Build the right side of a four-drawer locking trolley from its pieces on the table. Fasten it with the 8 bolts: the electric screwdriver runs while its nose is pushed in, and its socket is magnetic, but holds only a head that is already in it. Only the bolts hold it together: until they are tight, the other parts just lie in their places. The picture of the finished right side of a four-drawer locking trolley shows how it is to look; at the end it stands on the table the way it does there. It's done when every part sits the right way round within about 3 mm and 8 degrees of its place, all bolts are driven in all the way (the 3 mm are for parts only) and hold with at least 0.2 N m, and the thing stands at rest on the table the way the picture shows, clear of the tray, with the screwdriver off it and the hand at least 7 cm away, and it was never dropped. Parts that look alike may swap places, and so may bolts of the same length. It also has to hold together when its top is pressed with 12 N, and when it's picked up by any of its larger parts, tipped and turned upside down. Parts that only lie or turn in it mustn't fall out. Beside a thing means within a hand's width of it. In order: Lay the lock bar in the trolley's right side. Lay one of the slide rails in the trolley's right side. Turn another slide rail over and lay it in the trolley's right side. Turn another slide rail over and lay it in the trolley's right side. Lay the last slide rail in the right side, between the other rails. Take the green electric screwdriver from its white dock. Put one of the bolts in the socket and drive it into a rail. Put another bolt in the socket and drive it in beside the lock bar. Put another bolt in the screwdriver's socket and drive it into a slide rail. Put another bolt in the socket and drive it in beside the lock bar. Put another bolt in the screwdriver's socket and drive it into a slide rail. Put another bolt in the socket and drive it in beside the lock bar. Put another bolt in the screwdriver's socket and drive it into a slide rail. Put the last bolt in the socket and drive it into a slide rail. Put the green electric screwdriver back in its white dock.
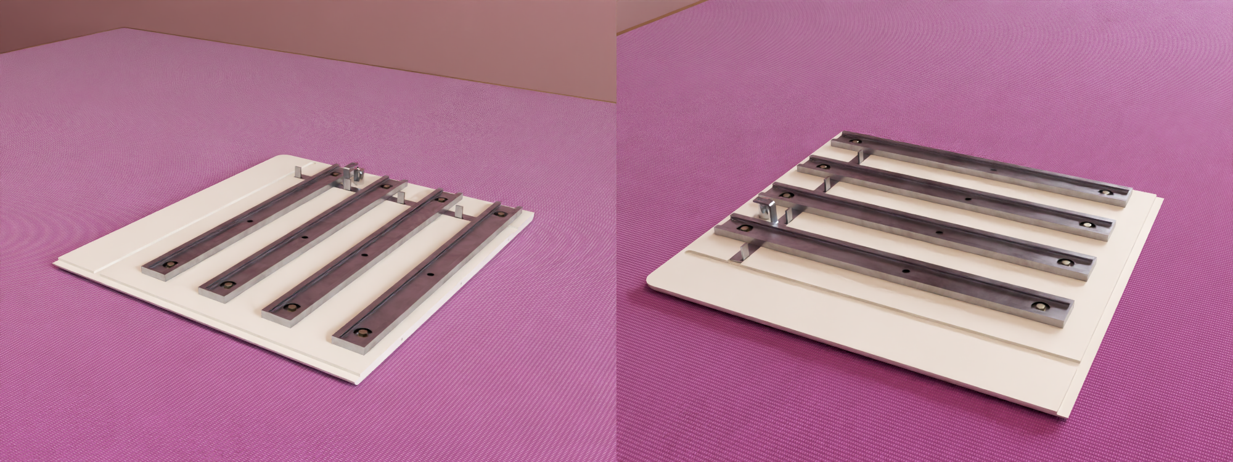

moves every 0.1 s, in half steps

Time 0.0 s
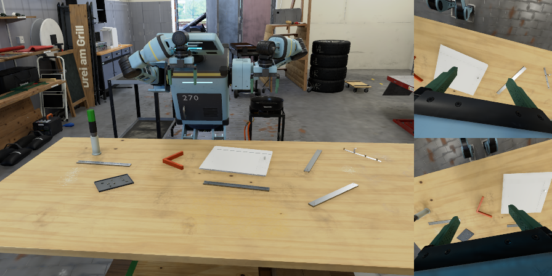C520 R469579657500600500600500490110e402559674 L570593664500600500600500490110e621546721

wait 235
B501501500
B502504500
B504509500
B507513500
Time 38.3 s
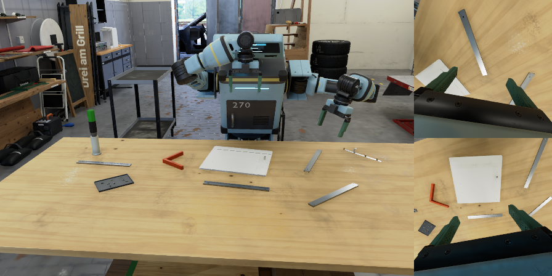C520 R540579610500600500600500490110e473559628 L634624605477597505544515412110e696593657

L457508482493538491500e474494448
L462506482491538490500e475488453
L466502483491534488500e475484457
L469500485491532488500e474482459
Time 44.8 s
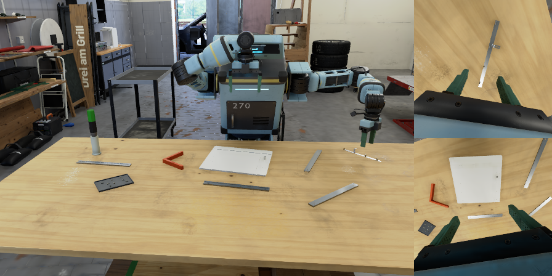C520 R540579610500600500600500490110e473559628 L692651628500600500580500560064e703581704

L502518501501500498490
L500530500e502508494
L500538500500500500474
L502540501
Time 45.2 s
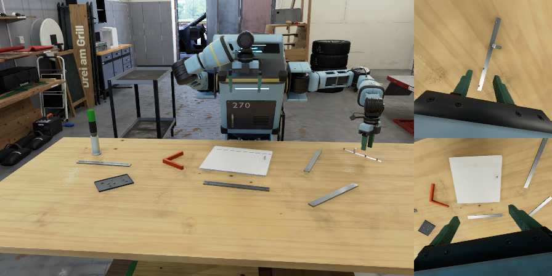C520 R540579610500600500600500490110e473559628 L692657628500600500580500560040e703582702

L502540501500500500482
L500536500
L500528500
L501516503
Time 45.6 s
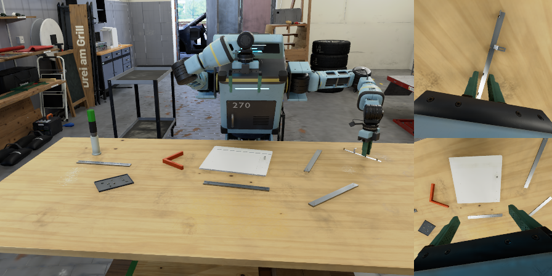C520 R540579610500600500600500490110e473559628 L692665629500600500580500560022e704582700

L500506500
L500502500
hold
L500500500500500500478
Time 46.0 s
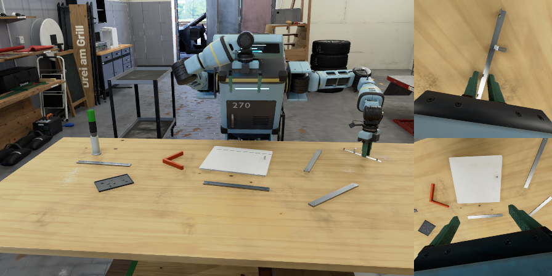C520 R540579610500600500600500490110e473559628 L692666629500600500580500560022e704582700

hold
hold
hold
hold
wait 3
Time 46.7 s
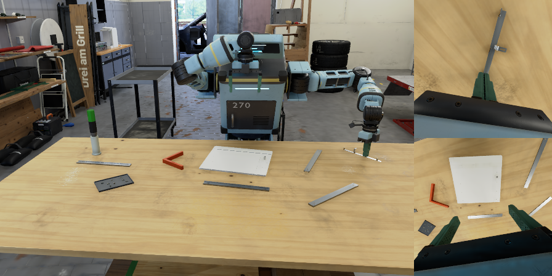C520 R540579610500600500600500490110e473559628 L692666629500600500580500560000e704582700

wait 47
L500492500
L498484499
L494470500500502500500
L487458502
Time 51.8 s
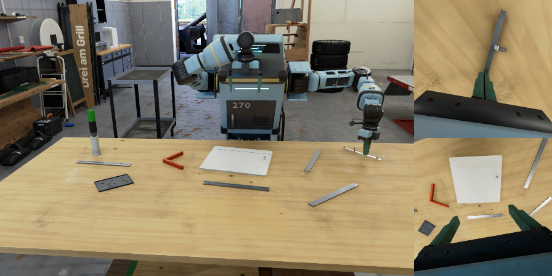C520 R540579610500600500600500490110e473559628 L691662629500600500580500559000e704582701

L469456497500506500500
L448462492500510500500e501508492
L424472487502516501500
L408482484500518500500
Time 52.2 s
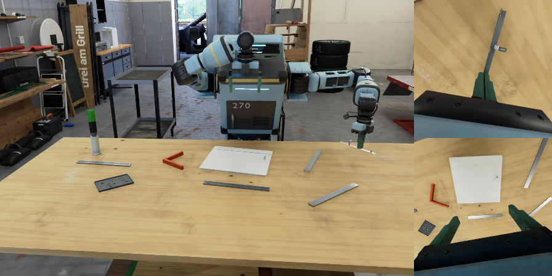C520 R540579610500600500600500490110e473559628 L681654627500600500585500553000e704583699

L400490483500520500500
L397494484500520500500
L399494485502520501500
L399492485500520500500
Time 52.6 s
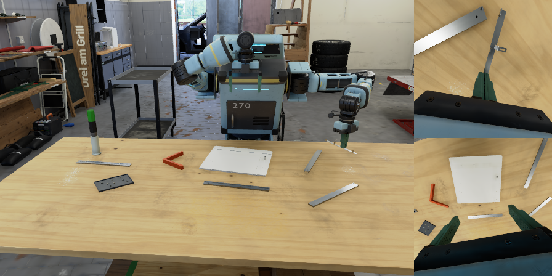C520 R540579610500600500600500490110e473559628 L659652624501600500592499540000e704585685

L399492485500520500500
L397492486500520500500e480514403
L395492485500520500500
L395492485499520502500e462512395
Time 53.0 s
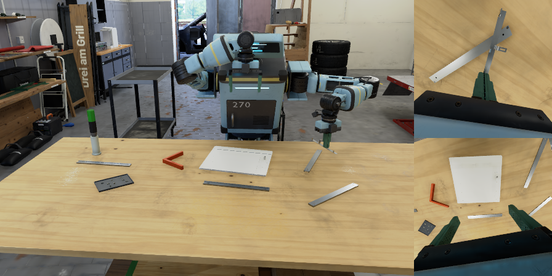C520 R540579610500600500600500490110e473558628 L639650621501600499596499528000e699589664

L397496484501520503500
L399494485500520500500
L398494487500520500500
L398496487500520500500
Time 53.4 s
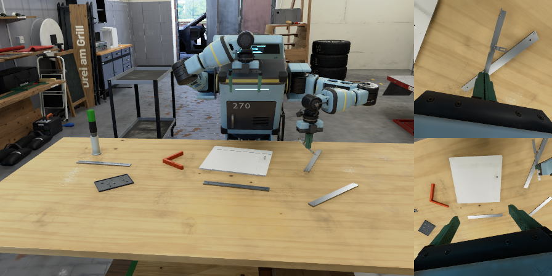C520 R540579610500600500600500490110e473559628 L614649617501600499599499511000e687592641

L399494485500520500500
L399494485499522502500e415502423
L398492487499522502500
L396492488500520500500
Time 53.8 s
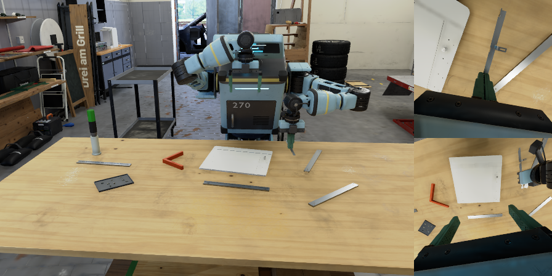C520 R540579610500600500600500490110e473559628 L595648615501600499600499497000e668593624

L397492486500520500500
L397492484499520502500e403496452
L404494484499518502500
L410496484500518500500
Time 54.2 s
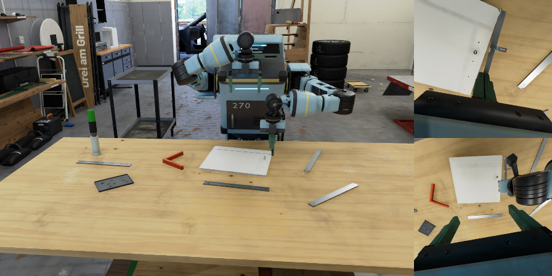C520 R540579610500600500600500490110e473559628 L570646611501600499598499480000e647593613

L426502488500516500500
L448510492500510500500
L474516497499506502500
L492516499
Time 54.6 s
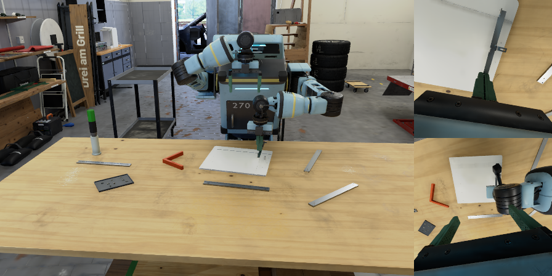C520 R539579610500600500600500490110e473559628 L558647609501600500596499472000e635594610

hold
L500502500
hold
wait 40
L500502500
